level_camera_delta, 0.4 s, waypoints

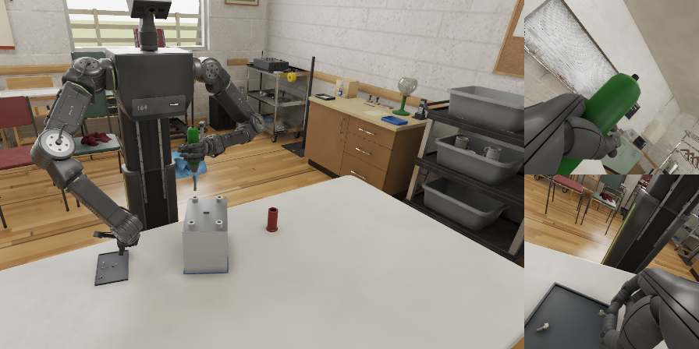R -432 769 921, -23 97 -2, -14 -1 99, 0, tips 15 34 89, 16 45 91, 5 38 53, -9 36 47, -18 35 42. L -238 415 1010, -79 -11 -60, -61 23 76, 0, tips 14 -45 102, 17 -65 105, 4 -38 104, -10 -50 102, -23 -51 91. Base. Camera 791, 2 44 90, 100 -5 0

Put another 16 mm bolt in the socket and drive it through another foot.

R500495500501506498500t501504498i501496498m500500500r500500500l501499501 L501500500501500499500t499474485i500508500m502512493r500500500l501501500 B500499500
